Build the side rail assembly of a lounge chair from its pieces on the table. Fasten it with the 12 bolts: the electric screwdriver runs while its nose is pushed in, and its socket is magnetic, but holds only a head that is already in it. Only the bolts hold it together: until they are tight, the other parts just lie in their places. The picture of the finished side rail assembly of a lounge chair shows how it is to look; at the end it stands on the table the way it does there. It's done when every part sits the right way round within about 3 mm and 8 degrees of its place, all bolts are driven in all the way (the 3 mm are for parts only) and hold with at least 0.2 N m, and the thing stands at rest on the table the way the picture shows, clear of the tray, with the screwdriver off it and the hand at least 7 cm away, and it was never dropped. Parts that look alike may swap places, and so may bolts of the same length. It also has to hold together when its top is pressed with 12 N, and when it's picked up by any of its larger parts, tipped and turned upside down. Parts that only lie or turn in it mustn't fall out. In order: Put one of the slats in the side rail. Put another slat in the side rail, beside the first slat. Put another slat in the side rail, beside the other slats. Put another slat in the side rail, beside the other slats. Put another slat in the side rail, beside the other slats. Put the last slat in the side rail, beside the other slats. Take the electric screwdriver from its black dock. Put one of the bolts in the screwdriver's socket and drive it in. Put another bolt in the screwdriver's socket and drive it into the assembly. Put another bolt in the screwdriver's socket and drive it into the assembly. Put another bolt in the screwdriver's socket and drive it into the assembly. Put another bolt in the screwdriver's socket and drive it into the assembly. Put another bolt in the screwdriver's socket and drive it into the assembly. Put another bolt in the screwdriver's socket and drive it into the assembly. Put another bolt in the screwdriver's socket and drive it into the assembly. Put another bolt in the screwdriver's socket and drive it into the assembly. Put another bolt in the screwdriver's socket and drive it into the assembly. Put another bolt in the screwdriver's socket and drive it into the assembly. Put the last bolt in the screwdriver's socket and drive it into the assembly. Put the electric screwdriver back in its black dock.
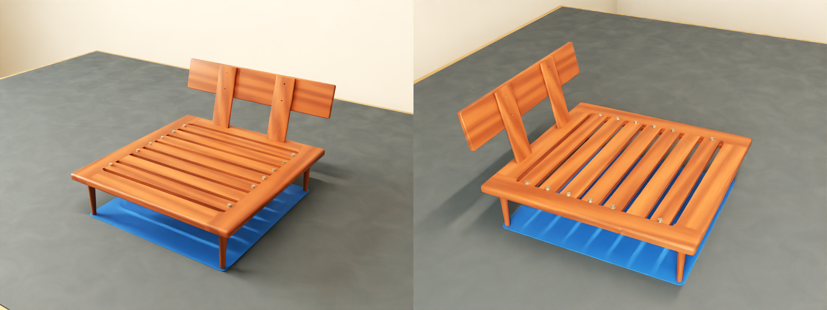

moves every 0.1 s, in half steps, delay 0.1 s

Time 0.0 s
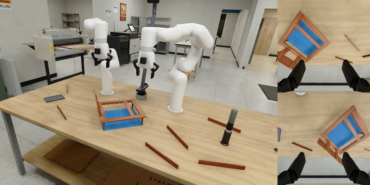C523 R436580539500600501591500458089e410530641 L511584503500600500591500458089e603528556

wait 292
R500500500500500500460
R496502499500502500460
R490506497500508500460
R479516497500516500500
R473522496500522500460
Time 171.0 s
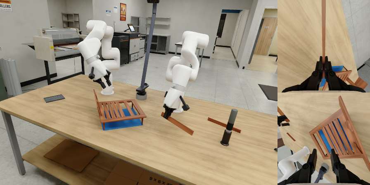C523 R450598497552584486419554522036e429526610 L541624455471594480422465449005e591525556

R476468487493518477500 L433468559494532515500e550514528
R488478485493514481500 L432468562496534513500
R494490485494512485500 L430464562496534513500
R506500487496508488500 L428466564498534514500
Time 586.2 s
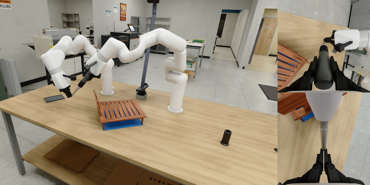C523 R388623504541591493483500401002e372552614 L421587498438578510428439532032e555532534

R500496500501500508500 L496500501477530507500
L496498503477530507500
L498498500477530507500
R502500500 L496500501477530507500
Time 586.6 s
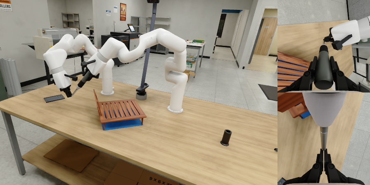C523 R388622504536593494483500401002e375550613 L421587498438578510440444557032e555532533

L496498501477528507500
L498498500477528507500
L498500500477530507500
L498500498477530507500
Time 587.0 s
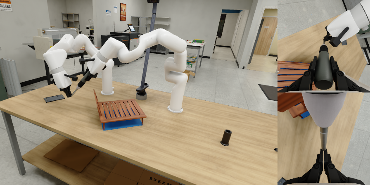C523 R388623504536593494483500401002e375550613 L420587498438578510457455578032e555532532

R502498500500500502500 L496500501477528507500
R500496500503500506500 L498500502477528507500
R500494502503500510500 L498500502477530507500
L496500503477530507500
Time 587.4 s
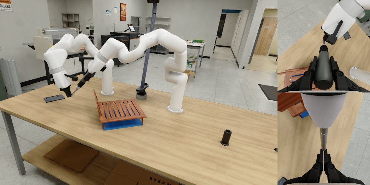C523 R388622504534594495483501401002e375549613 L420587498437577510477469592032e555532531

L496500503478526505500
L498500500488514504500
hold
hold
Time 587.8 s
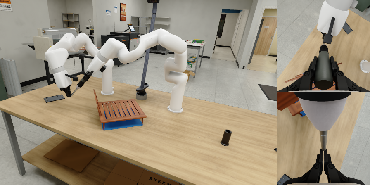C523 R387622504531595495483501402002e376548613 L420587498437577510495482598032e556532530

hold
hold
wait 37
R502500500500498500514
R502500500500498500503
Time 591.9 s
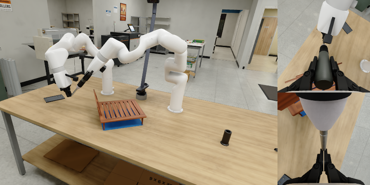C523 R387622504531595495483501402002e376548613 L420587498437577511495482598032e556533530

L498500500
hold
L498498502
R498500498
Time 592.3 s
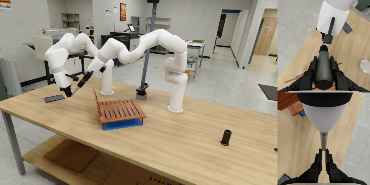C523 R388622504531595496483501401008e376548613 L420588498437577510495482598032e555533530

R496502499 L502494500
R492508503500502500500 L504490501
R487512508500508500500 L508484503
R481516513500516502500 L515476504500498498500
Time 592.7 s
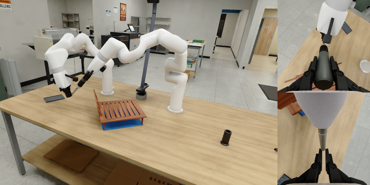C523 R387623504531595495482501402008e376548613 L421586499436577511495482598032e556532531

R477518521501528506500 L523466507499496496500
R470518530501540508500 L532456514497496494500
R463520539503552510500 L541456523499494492500
R462520547505564509500 L549460534498492488500
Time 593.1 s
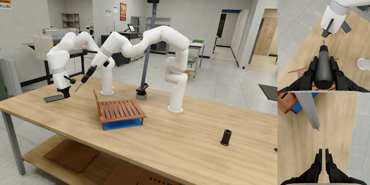C523 R381627509524596490459501409008e379545618 L426579501439579508491483598032e560530536

R461522554508574511500 L558464543498488486500
R457522558510580511500 L561468550498488484500
R458522562513584508500e581452505 L568476556500486482500
R458520564513582506500 L572482557499486480500
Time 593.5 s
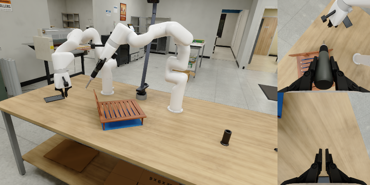C523 R371632522509599487415501447008e391535625 L439572511448586502481486597032e568526548

R460518562515582506500 L577490560499486480500
R460518564517582504500 L577496564501486480500e536504572
R462516564516582500500 L571502563501484478500
R460516566516584498500 L560508555501484478500
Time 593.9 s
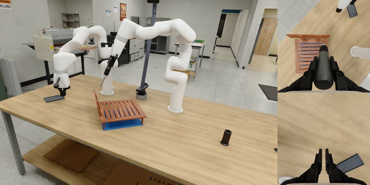C523 R363636535500600496400501507008e407528622 L456570525462592497469490594032e577525564

R460514562516584496500 L546518544503484475500
R460514560513582494500 L529530534505482475500
R456518562513584490500 L515542524507482475500
R460518562511584489500 L504552516507482477500
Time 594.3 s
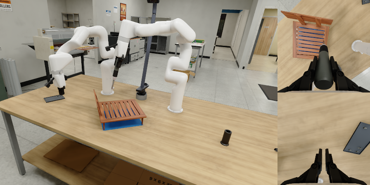C523 R354639549505600505424500565008e410527619 L464576534480598496455495589032e579526569

R464520561508582487500 L497558510505484479500
R463520557506584487500 L493560509506488481500
R460522560506584485500e466514519 L493552505504490487500
R459520556502582484500 L496542501503492492500
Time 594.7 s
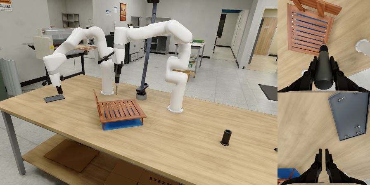C523 R345644562519598504479500598008e402530623 L464588536496600498445499583032e572525560

R459520558500580484500 L496532503501496496500
R457518558498580486500 L498524500
R461520556496576486500e487508524 L500516500
R466526549492564489500 L500508498500500500500
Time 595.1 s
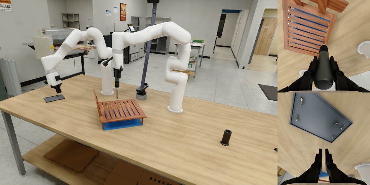C523 R336648575528595489539499592008e396533629 L463595536499600499442500582032e569525555

R475528538493552493500
R482526529495540495500
R486524518497526496500 L500498500
R491524511498514500500 L500498500500500498500
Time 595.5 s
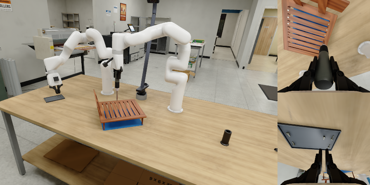C523 R331654583527593474570499572008e394535634 L463596536499600499442500582032e569525555

R496520503500506500500
R498514502500502500500 L500498500
R498508498
R500504500
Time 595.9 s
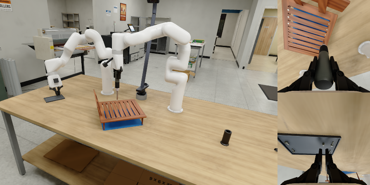C523 R330657584526593473573500568008e391537635 L463596536500600499442501582032e568525554

hold
hold
hold
hold
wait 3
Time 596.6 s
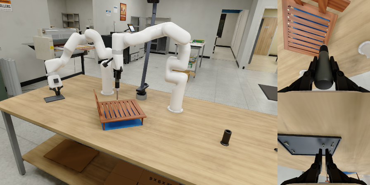C523 R330658584526593473573500569008e391537636 L463596536500600499442501582032e568525554

hold
hold
hold
hold
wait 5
